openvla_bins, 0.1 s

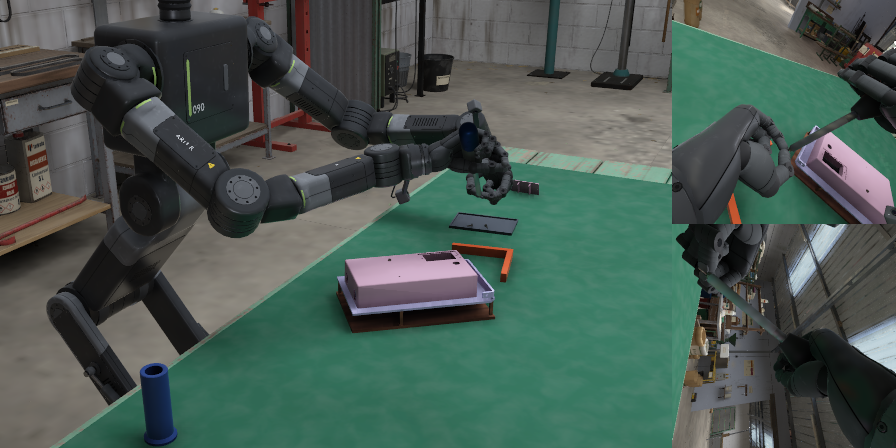R 311 -107 1527, 85 36 -38, 52 -72 47, 0, tips 17 50 122, 24 59 125, 6 51 124, -10 38 75, -22 36 72. L 296 -50 1673, -51 71 -49, -84 -30 45, 0, tips 18 -39 106, 19 -51 108, 6 -45 63, -10 -43 56, -22 -42 51. Base. Camera 719, -1 -93 -37

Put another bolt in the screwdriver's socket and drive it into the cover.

128 128 128 128 128 128 1 128 128 128 128 128 128 128 128 128 128 128 128 128 128 128 128 128 127 128 128 128 0 128 128 128 128 128 128 128 128 128 128 128 128 128 128 128 128 128 128
